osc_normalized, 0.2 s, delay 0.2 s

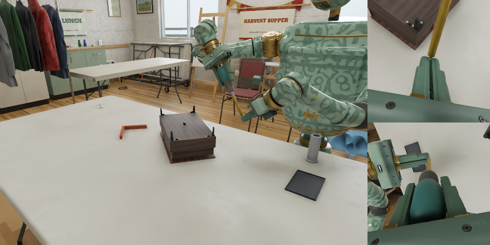R 474 -236 325, 9 56 -82, -4 -82 -57, 34. L 491 -139 202, -12 -73 -67, -99 16 0, 2. Base. Camera 1269 240 515, -70 -61 -36, -65 76 -1

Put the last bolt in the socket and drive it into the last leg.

[0.000, 0.000, 0.000, 0.000, 0.000, 0.000, 1.00, -0.001, 0.001, -0.013, -0.004, -0.009, -0.011, 0.77, 0.000, 0.000, 0.000]
